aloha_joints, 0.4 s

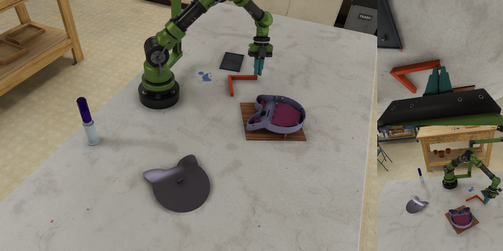R joints -38 42 18 91 -54 74 116, 329 300 42, 15 -31 -94, 90 44 0, 6. Camera 542 -841 811, -31 64 -70, 90 44 1
[-0.671, 0.733, 0.312, 1.592, -0.949, 1.290, 2.023, 0.07]

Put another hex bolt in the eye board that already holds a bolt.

[-0.651, 0.728, 0.340, 1.590, -0.969, 1.311, 2.021, 0.04]
